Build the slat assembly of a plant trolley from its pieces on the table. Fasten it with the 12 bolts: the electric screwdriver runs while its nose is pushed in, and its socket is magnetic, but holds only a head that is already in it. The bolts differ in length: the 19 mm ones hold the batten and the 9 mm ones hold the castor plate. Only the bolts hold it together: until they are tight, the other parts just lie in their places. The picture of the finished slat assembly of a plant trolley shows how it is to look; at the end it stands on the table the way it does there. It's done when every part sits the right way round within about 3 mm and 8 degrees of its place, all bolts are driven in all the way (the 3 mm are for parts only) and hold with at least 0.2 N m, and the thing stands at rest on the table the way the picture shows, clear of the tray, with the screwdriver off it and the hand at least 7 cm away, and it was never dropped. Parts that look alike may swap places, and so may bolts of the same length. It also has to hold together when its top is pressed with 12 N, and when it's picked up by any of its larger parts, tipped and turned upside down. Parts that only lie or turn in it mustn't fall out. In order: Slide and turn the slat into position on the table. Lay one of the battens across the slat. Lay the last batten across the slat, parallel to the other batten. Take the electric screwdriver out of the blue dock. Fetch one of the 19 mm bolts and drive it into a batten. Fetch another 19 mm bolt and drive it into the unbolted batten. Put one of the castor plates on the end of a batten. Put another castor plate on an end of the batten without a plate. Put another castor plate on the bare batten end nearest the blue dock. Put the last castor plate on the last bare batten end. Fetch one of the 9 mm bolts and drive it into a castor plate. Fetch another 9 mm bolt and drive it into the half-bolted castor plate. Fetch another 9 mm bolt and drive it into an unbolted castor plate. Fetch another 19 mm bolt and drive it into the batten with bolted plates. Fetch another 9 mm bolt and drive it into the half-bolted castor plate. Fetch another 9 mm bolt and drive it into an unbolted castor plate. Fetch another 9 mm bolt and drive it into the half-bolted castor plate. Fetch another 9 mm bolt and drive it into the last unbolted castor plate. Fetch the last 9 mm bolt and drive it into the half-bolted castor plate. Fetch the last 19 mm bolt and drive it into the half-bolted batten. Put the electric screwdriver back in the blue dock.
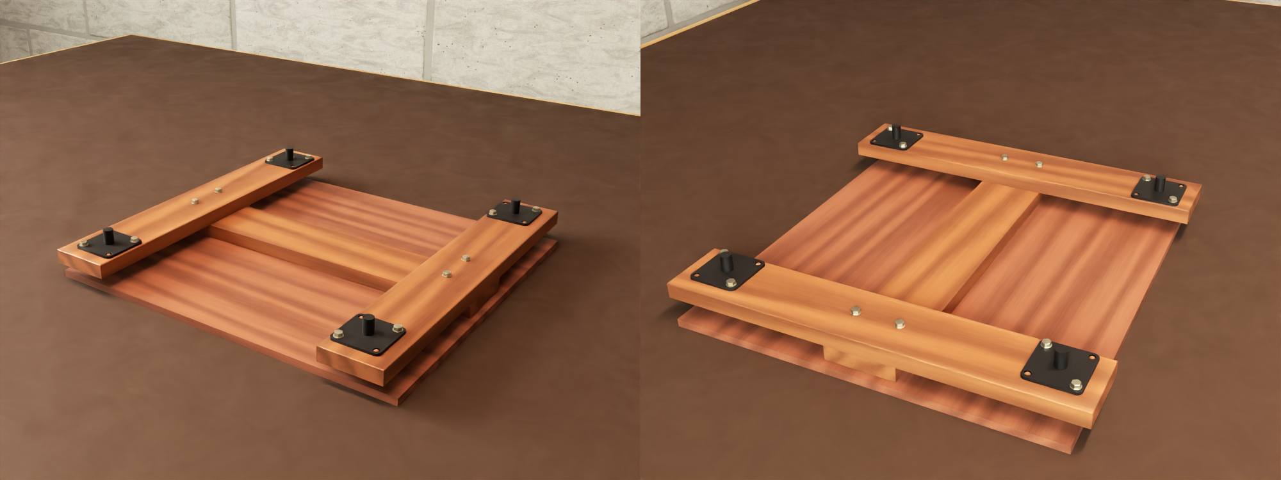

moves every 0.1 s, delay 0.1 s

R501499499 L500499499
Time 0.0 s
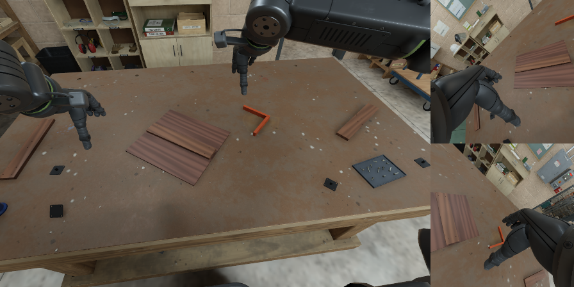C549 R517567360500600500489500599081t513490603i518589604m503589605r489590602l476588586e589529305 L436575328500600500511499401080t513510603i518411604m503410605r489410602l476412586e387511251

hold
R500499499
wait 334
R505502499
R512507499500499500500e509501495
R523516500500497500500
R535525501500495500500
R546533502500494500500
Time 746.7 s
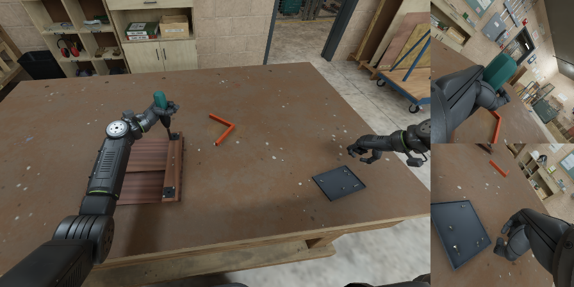C549 R620634347499600500428500569004t514527591i515551592m505536562r492534555l482532550e623565265 L471604383599501511511508401000t511463597i518477595m506467564r492468563l481469562e432610280

L500503499i505519481
Li504517484
L500504500
Li504518482
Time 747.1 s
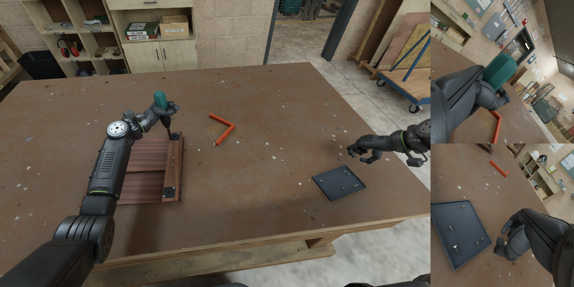C549 R620634347499600500428500569004t514527591i515551592m505536562r492534555l482532550e624565265 L471604383599501511511508401000t512463597i518478594m506467564r492468563l481469562e433610280

L499504500
L498503500
hold
L497504499i504518483
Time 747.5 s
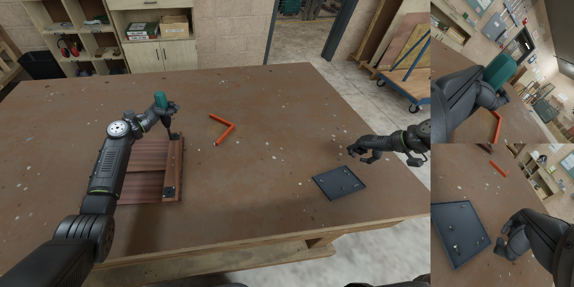C549 R620634347499600500428500569004t514527591i515551592m505536562r492534555l482532550e624565265 L471605384599501511511508401000t512463597i518478594m506467564r492468563l481469562e433610281

hold
L497503498
L497504497i505519481
L498504497
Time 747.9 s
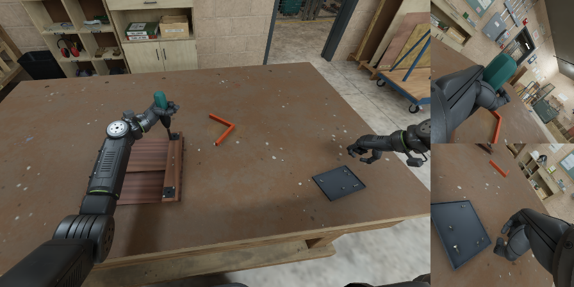C549 R620634347499600500428500569004t514527591i515551592m505536562r492534555l482532550e623565265 L471605384599501511511507401000t511463597i518477595m506467564r492468563l481469562e433610281

L499504497
L500503497
Li504518482
Li504518483
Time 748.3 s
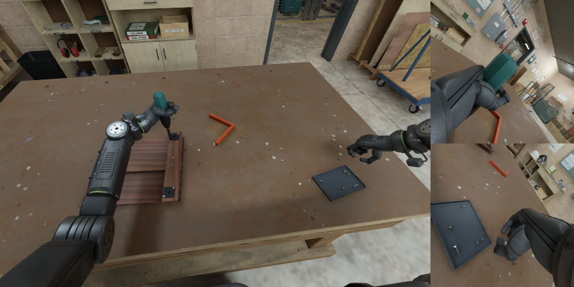C549 R620634347499600500428500569004t514527591i515551592m505536562r492534555l482532550e623565265 L471605383599501511511508401000t512463597i518478594m506467564r492468563l481469562e433611280

hold
L499503498
Li505519480
hold
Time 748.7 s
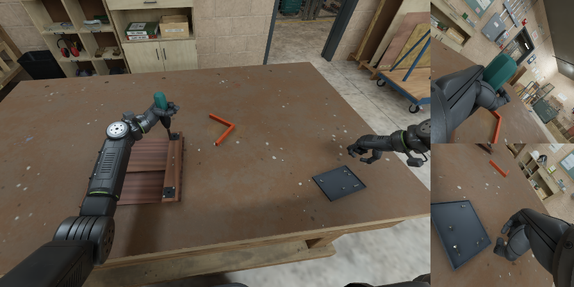C549 R620634347499600500428500569004t514527591i515551592m505536562r492534555l482532550e624565265 L471605383599501511511508401000t511463597i518477595m506467564r492468563l481469562e433611280

Li504519481e525502503
Li504517484
L500504499
L500504500
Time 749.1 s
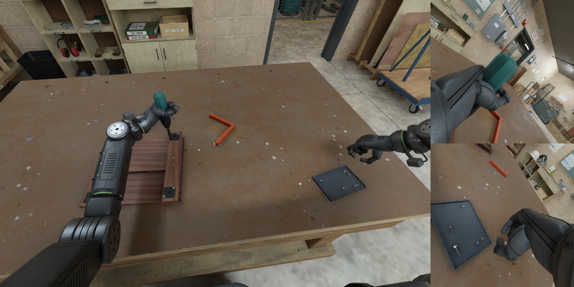C549 R620634347499600500428500569004t514527591i515551592m505536562r492534555l482532550e624565265 L471605383599500511511509401000t511463597i518478594m506467564r492468564l481469562e437612280

L500504500i504519481
hold
hold
hold
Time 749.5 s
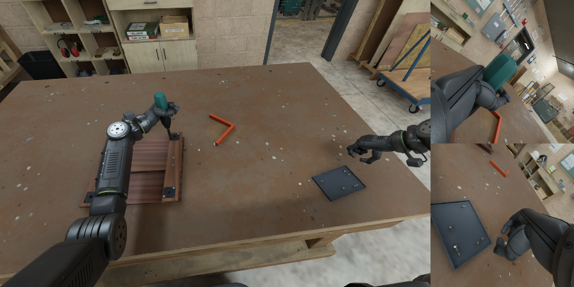C549 R620634347499600500428500569004t514527591i515551592m505536562r492534555l482532550e624565265 L471605383599501511511508401000t511463597i518477595m506467564r492468563l481469562e439611281

L499505499i504518482
L499505499
Li504518483
hold
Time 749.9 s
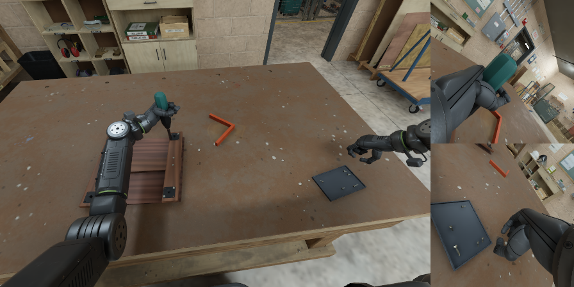C549 R620634347499600500428500569004t514527591i515551592m505536562r492534555l482532550e623565266 L471605383599501511511508401000t511463597i518478594m506467564r492468564l481469562e439611281

hold
Li505519481
hold
hold
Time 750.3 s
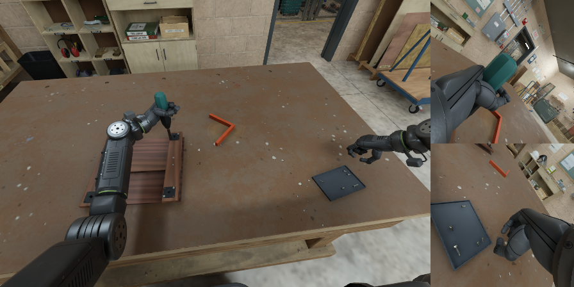C549 R620634347499600500428500569004t514527591i515551592m505536562r492534555l482532550e623565266 L471605383599501511511508401000t511463597i518477595m506467564r492468564l481469562e439611281

hold
Li504518483
hold
hold
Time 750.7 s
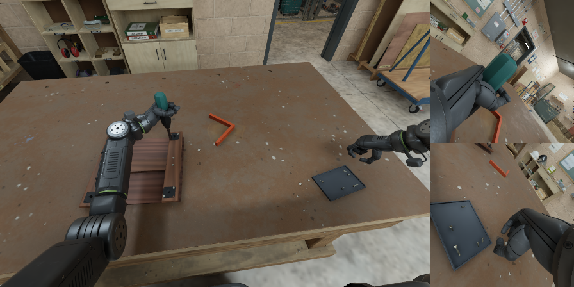C549 R620634347499600500428500569004t514527591i515551592m505536562r492534555l482532550e623565266 L471605383599501511511508401000t512463597i518478594m506467564r492468564l481469562e439611281

Li505519481
hold
hold
hold
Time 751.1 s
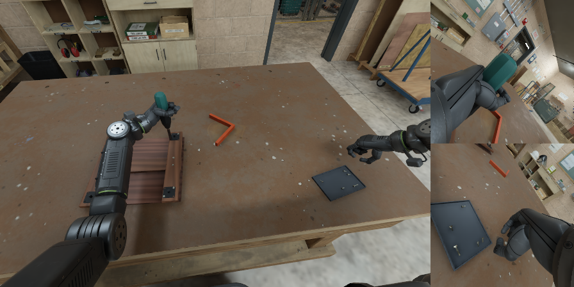C549 R620634347499600500428500569004t514527591i515551592m505536562r492534555l482532550e623565266 L471605383599501511511508401000t511463597i518477595m506467564r492468564l481469562e439611281

Li504518482
Li504518483
hold
hold
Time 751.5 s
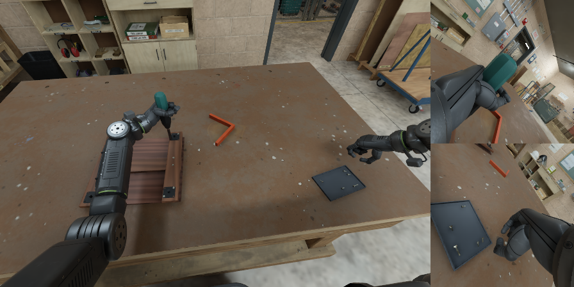C549 R620634347499600500428500569004t514527591i515551592m505536562r492534555l482532550e623565266 L471605383599501511511508401000t512463597i518478594m506467564r492468564l481469562e439611281

Li505519481
hold
hold
hold
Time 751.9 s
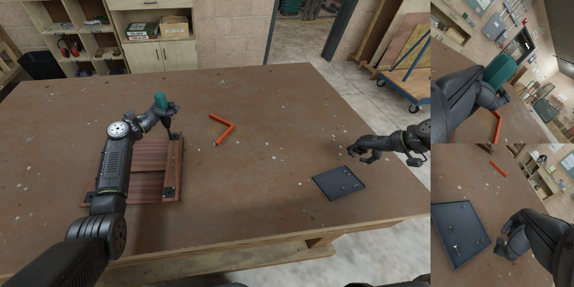C549 R620634347499600500428500569004t514527591i515551592m505536562r492534555l482532550e623565266 L471605383599501511511508401000t511463597i518477595m506467564r492468564l481469562e439611281

Li504518482
Li504518483
hold
hold
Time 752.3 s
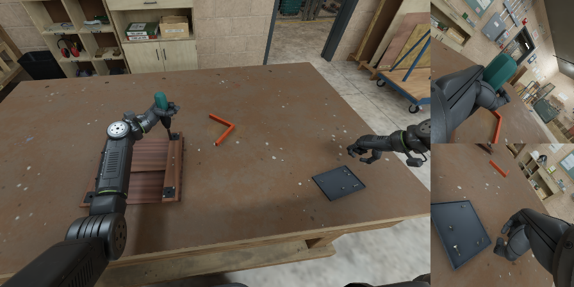C549 R620634347499600500428500569004t514527591i515551592m505536562r492534555l482532550e623565266 L471605383599501511511508401000t512463597i518478594m506467564r492468564l481469562e439611281

Li505519480
hold
Li504519481
Li504517484
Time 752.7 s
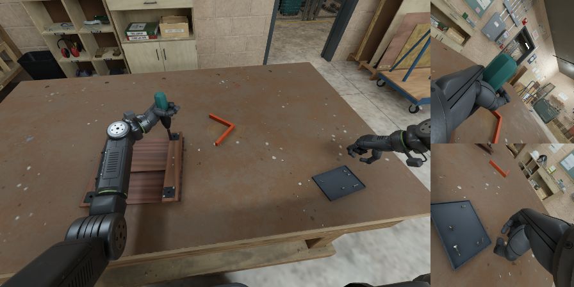C549 R620634347499600500428500569004t514527591i515551592m505536562r492534555l482532550e623565266 L471605383599501511511508401000t512463597i518478594m506467564r492468564l481469562e439611281

hold
Li504518482
hold
hold
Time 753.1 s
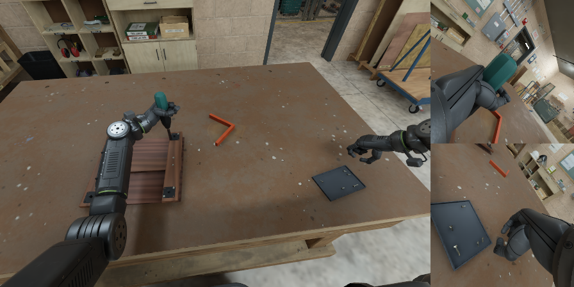C549 R620634347499600500428500569004t514527591i515551592m505536562r492534555l482532550e623565266 L471605383599501511511508401000t511463597i518477595m506467564r492468564l481469562e439611281

hold
Rt500502500i500498500 Li504518483
R497501497501497500500t500505500i501495500
R495502493501494500500i501495500
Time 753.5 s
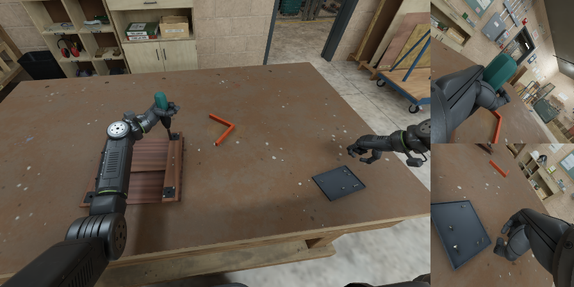C549 R620634347499600500428500569004t514528591i515551592m505536562r492534555l482532550e623565266 L471605383599501511511508401000t511463597i518478594m506467564r492468564l481469562e439611281

R491505486500488500500t500504500i501495500 Li505519481
R488508480500483500500t500503500i500495499
R485510476500479500500t500503500i500496499
R484511474500477500500t500503500
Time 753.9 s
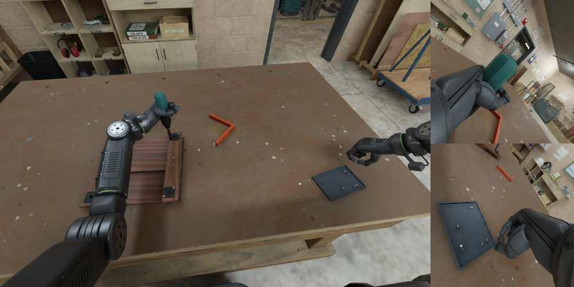C549 R618636344500600500421499561000t514532591i516545592m505536562r492534555l482532550e624565265 L471605383599501511511508401000t511463597i518477595m506467564r492468564l481469562e439611281

R483514472500475500500t500500499i500499500 Li504518482
R483517472500474500500t501502498i501497498m500500499l500501500 Li504518483
R483519472499475500500t501505497i501494497m500500497r500500498l501501498
R483520472499475500500t501507496i501493496
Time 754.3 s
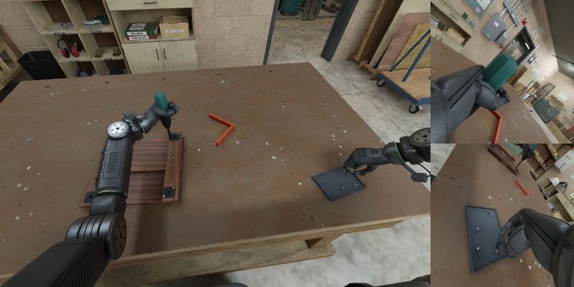C549 R613640336500600501408499539000t514533590i516544592m505536562r492534555l482532550e624565263 L471605383599501511511508401000t511463597i518478594m506467564r492468564l481469562e439611281

R485518475499479500500m500500497r500500498 Li505519481
R488516479500482500500m500500497r500500498l500500498
R491516486500488500500r500500498l500500498
R494517492m500500497r500500498
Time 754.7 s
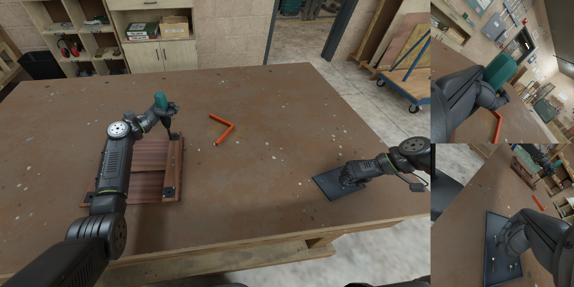C549 R608646328500600500401500515000t515534590i516542591m505536559r492534553l483533548e624566263 L471605383599501511511508401000t511463597i518477595m506467564r492468564l481469562e439611281

R496514499r500500498l500500498 Li504518482
R498510504m500500497r500500498 Li504518483
R500505509r500500498l500500498
R500502511m500500498r500500498
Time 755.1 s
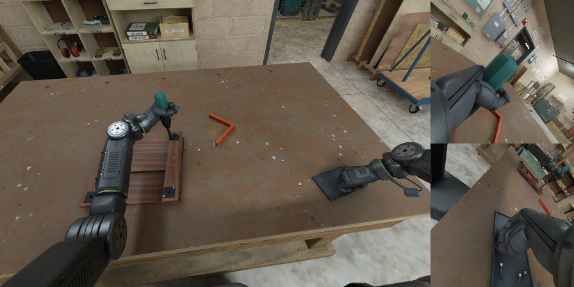C549 R607651326499600500400499509000t515534590i516542591m505536556r492534550l482533545e623569264 L471605383599501511511508401000t511463597i518478594m506467564r492468564l481469562e439611281

R501500512m500501498r500501498l500501498 Lt507483493i505519481
R500499512m500501499l500501499
R500497512m500501499
R500495510r500501499l500501499 Li504518482
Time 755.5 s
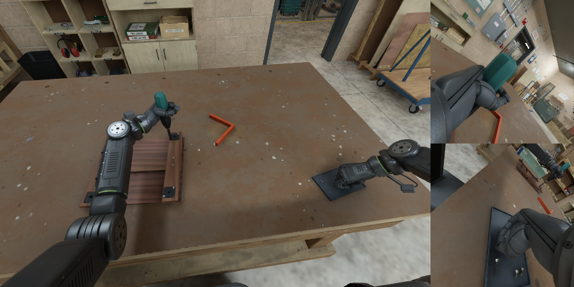C549 R608651330499600500400499509000t515534590i516542591m505537553r492535548l482534543e622572267 L471605383599502511511508401000t512463597i518477595m506467564r492468564l481469562e439611281

R500492508500499500500
R500488505500497500500 Li504518483
R500489504500492500500
R499490505500487499500
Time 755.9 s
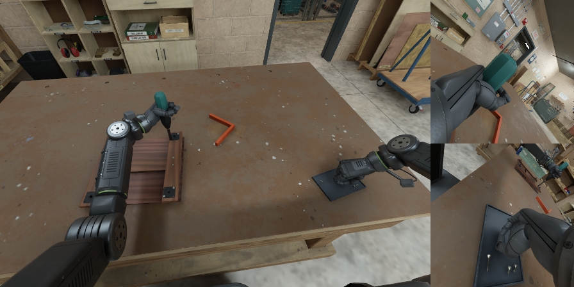C549 R608649333499600500400499509000t515534590i516542591m505537553r492536547l482535542e621573269 L471605383599501511511508401000t512463597i518478594m506467564r492468564l481469562e439611281

R499493506500482500500 Li505519481
R499495507500478500500e488500526
R499496507500477500500t501504498i501497498m500500501r500500501l500500501e486489534
R500496508500477500500t500499499i500503499m500498503r500499503l500499503e484477539 L499505499
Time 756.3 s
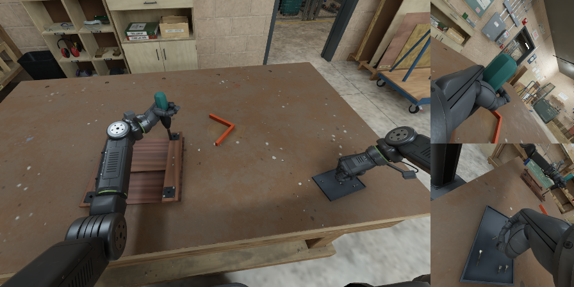C549 R608647334499600500400499492000t515534590i516542591m505537553r492536547l482535542e618574273 L471605383599501511511508401000t512463597i518477595m506467564r492468564l481469562e439611281

R501495507500481499500t500494500i499508500m500500505r500498507l501498506e485475535 Li504518482
R504494505500486499500i499508501m500498507r500499504l500499504e487478528 Li504518483
R504495502500492498500t500495501i499506501m500500505 Le506500501
Rm500500505r500500502l500500501
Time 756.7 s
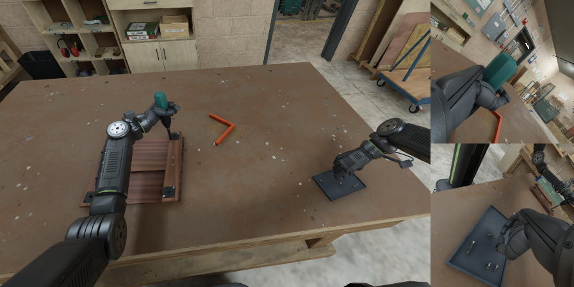C549 R608646337499600500405499470000t515530590i516549591m505536557r492534552l482533547e614567284 L471605383599502511511508401000t512463597i518478594m506467564r492468564l481469562e439611281

R501498500r500500503l501499503 L499504499i505519481
Rt500499500
Rl500500501
Rl500500501
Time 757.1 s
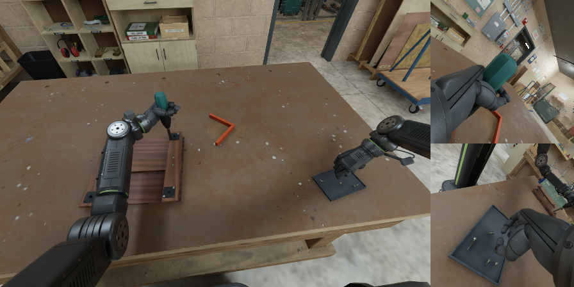C549 R609645337500600500406500467004t515528590i515551591m505536562r492534555l482533550e613565286 L471605383599502511511508401000t512463597i518477595m506467564r492468564l481469562e440611281

Li504518482
hold
L499505498i504518483
hold
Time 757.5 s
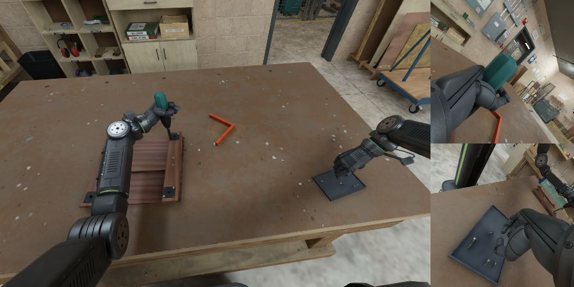C549 R609645337500600500406500467004t515527590i515551591m505536562r492534555l482533551e613565286 L471605383599501511511508401000t512463597i518478594m506467564r492468564l481469562e440611281

hold
L499505499i505519481
hold
hold
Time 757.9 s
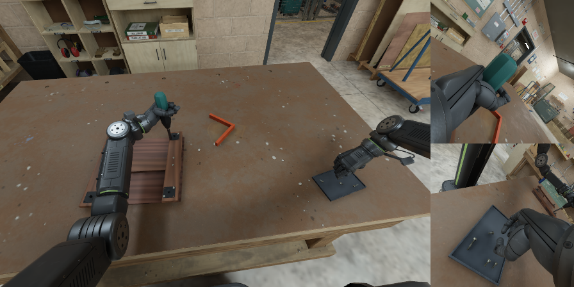C549 R609645337500600500406500467004t515527590i515551591m505536562r492534555l482533551e613565286 L471605383599501511511508401000t512463597i518477595m506467564r492468564l481469562e440611281

hold
Li504518482
Li504518483
hold
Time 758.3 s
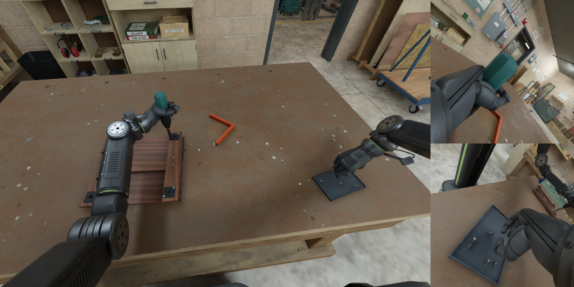C549 R609645337500600500406500467004t515527590i515551591m505536562r492534555l482533551e613565286 L471605383599502511511508401000t512463597i518478594m506467564r492468564l481469562e440611281

hold
Li505519481
hold
hold
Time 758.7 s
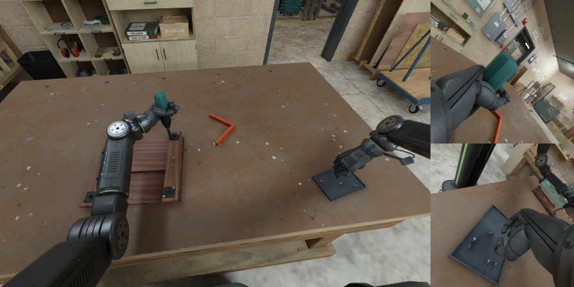C549 R609645337500600500406500467004t515527590i515551591m505536562r492534555l482533551e613565286 L471605383599502511511508401000t512463597i518477595m506467564r492468564l481469562e440611281

hold
Li504518482
hold
Li504518483
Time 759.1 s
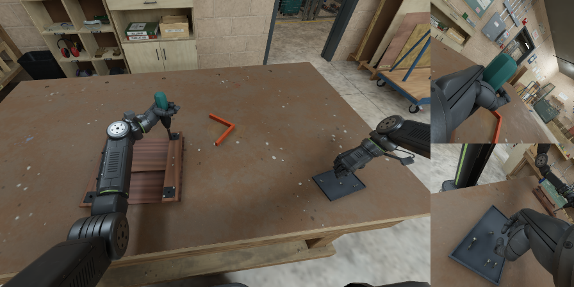C549 R609645337500600500406500467004t515527590i515551591m505536562r492534555l482533551e613565286 L471605383599502511511508401000t512463597i518478594m506467564r492468564l481469562e440611281

hold
hold
Li505519481
hold
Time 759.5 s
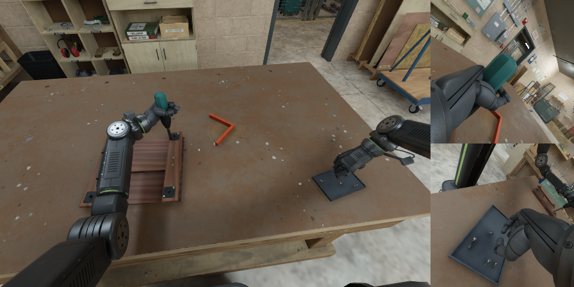C549 R609645337500600500406500467004t515527590i515551591m505536562r492534555l482533551e613565286 L471605383599502511511508401000t512463597i518477595m506467564r492468564l481469562e440611281

hold
hold
Li504518482
hold
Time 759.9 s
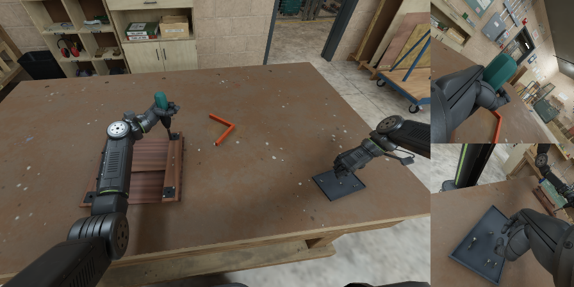C549 R609645337500600500406500467004t515527590i515551591m505536562r492534555l482533551e613565286 L471605383599502511511508401000t512463597i518478594m506467564r492468564l481469562e440611281

Li504518483
hold
Rt500504500i500496500
R499499499500503500500t500505500i500495500 Li505519481
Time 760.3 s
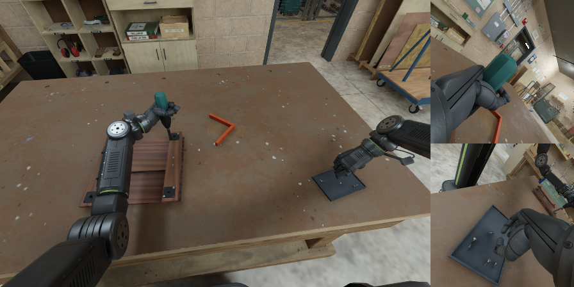C549 R609645337500600500406500467004t515527590i515551591m505536562r492534555l482533551e613565286 L471605383599502511511508401000t512463597i518477595m506467564r492468564l481469562e440611281

R499499498500508500500
R498499496500513500500t500503500i501495500
R498498495500518500500t500503500i501495500
R497498494500521500500 Li504518482
